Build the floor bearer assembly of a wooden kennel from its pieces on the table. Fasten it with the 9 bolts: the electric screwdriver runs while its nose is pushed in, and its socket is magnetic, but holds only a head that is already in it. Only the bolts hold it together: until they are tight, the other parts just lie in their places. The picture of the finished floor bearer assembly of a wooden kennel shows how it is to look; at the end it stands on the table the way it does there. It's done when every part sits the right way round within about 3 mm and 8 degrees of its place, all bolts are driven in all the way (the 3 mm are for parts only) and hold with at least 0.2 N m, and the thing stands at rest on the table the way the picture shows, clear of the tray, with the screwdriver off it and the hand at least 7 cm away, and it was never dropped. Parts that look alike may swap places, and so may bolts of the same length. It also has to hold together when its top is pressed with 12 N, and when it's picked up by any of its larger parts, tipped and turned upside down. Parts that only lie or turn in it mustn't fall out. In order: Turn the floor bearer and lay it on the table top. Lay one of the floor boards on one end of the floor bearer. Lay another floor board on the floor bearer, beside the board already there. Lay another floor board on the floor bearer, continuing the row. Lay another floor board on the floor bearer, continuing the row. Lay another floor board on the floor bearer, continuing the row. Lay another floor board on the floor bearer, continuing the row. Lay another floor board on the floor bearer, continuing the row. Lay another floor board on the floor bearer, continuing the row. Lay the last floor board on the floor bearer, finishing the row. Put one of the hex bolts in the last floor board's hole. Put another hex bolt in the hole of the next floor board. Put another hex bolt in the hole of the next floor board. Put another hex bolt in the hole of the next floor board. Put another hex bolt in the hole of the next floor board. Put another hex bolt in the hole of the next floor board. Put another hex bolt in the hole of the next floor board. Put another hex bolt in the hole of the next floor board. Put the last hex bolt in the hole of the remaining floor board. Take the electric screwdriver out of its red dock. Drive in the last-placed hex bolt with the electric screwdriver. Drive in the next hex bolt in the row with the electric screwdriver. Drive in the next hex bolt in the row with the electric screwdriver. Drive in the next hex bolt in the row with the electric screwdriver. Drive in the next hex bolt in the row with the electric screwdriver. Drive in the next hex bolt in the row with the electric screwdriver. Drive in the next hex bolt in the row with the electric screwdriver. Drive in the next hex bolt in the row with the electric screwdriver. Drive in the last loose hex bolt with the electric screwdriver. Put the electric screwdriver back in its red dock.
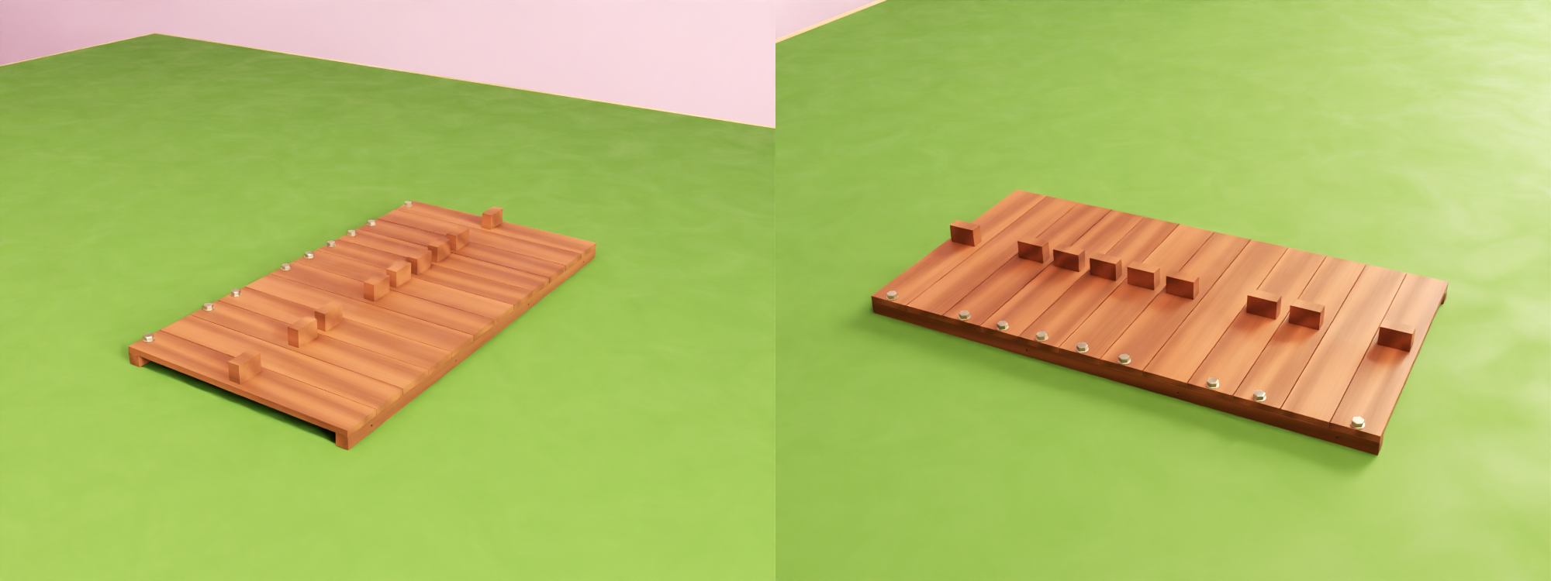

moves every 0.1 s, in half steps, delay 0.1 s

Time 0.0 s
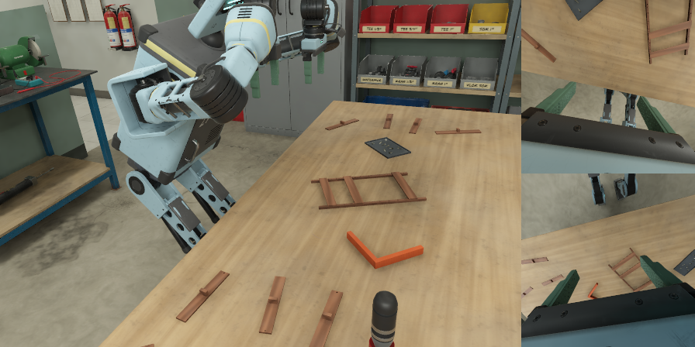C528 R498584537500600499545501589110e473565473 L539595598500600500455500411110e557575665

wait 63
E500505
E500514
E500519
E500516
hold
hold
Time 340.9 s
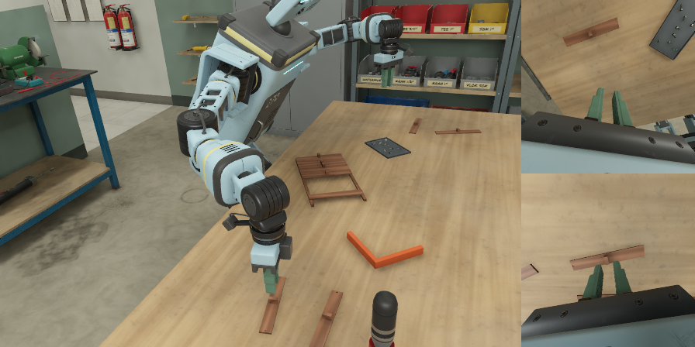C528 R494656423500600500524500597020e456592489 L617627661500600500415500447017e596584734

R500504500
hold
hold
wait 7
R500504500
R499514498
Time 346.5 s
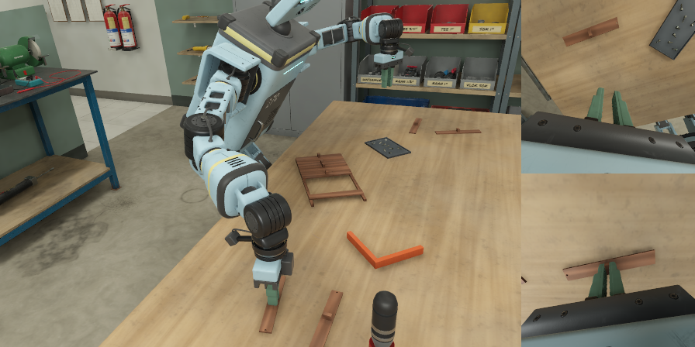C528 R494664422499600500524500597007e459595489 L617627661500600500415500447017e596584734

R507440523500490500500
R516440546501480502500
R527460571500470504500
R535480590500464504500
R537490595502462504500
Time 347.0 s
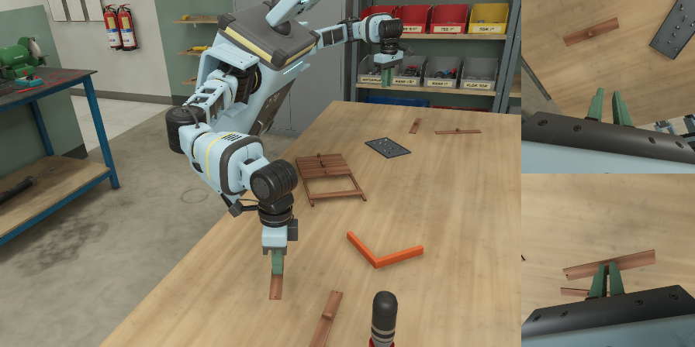C528 R498651434497600499507502600007e449590491 L617627661500600500415500447017e596584734

R537492595502460504500
R536492598503460505500
R536490598503460505500
R536492598500460504500
R536494598500460504500
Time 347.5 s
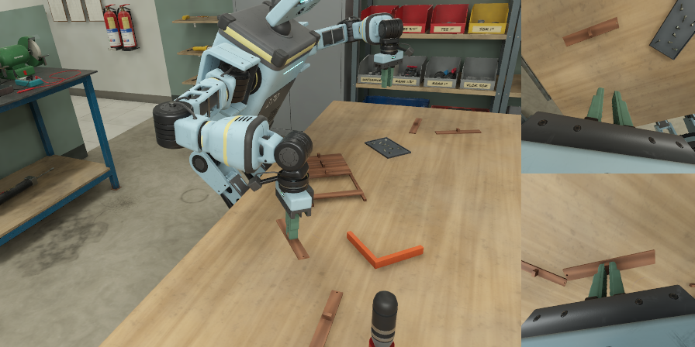C528 R508648459494600497470501595007e442587493 L617627661500600500415500447017e596584734

R536496598500460504500
R537498595500460504500
R536498594499460503500
R536498594499460503500
R536500594497460504500e540510486
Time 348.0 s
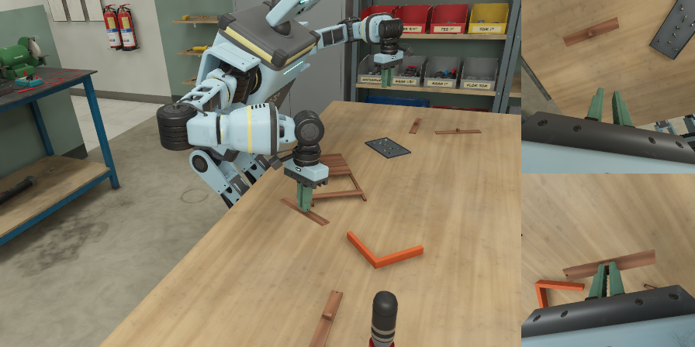C528 R517647485492599492437501578007e444588492 L617627661500600500415500447017e596584734

R538502593497460504500
R538504593497460504500
R536508594497462504500
R536508594496462502500e575518489
R536508594496460502500
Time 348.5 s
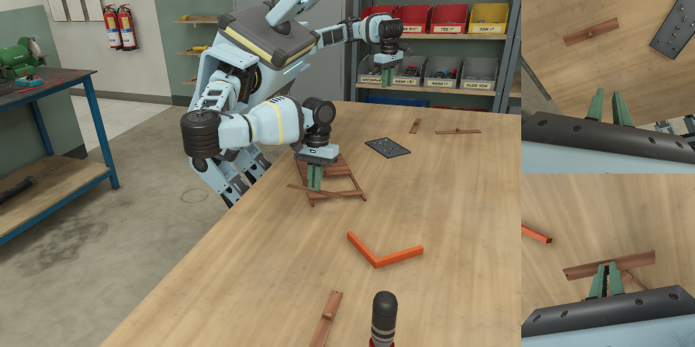C528 R527648510493599486414501550007e458592489 L617627661500600500415500447017e596584734

R536508594496460502500
R536512596496460502500
R535512595496460502500
R535510592496462502500
R533510587497464499500
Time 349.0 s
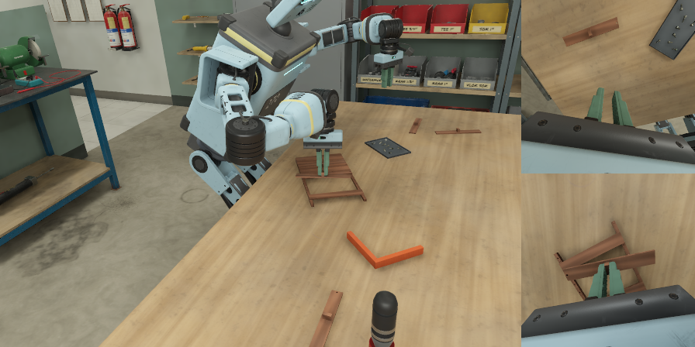C528 R537650536498598480401501515007e483599489 L617627661500600500415500447017e596584734

R529514575497468499500e587518530
R521524554497478499500
R513530534500488500500
R504532516500494500500
R502524504
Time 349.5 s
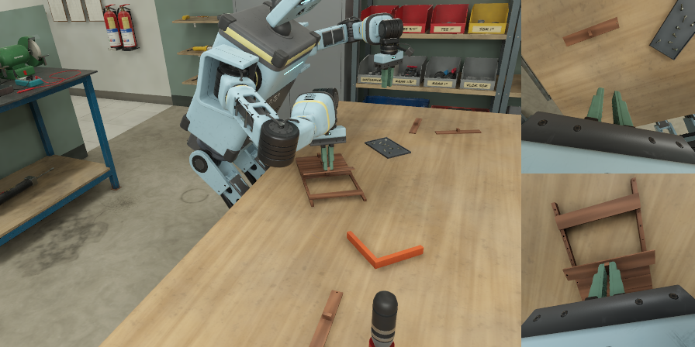C528 R543656551502598478400501494007e503605496 L617627661500600500415500447017e596584734

R500512500
hold
hold
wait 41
R500506500
R500514500
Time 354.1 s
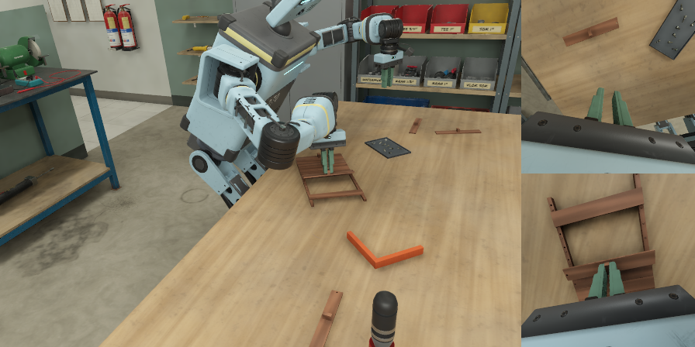C528 R543659551502598478400501493007e503607496 L617627661500600500415500447017e596584734

R500514500
R502510499
R501506502502500499500
hold
R499500503504500500500
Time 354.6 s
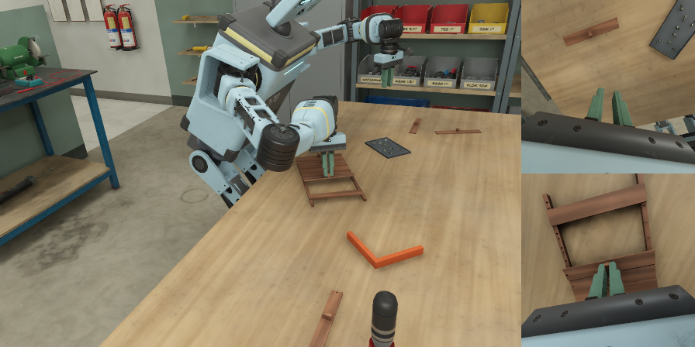C528 R543661551502598478400501493007e503609496 L617627661500600500415500447017e596584734

R500500504510500502500
R501502502514500502500
R500504500519500502500
R500504500521500501500
R500504500521500501500
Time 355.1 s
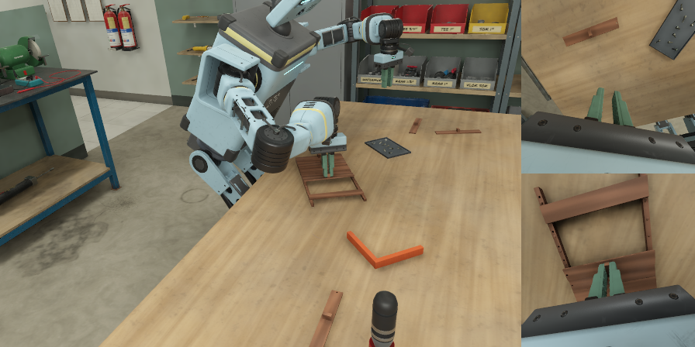C528 R543662552501599488400501494007e498608495 L617627661500600500415500447017e596584734

R500508500513500500500
R500508500507500501500
R500506500
hold
hold
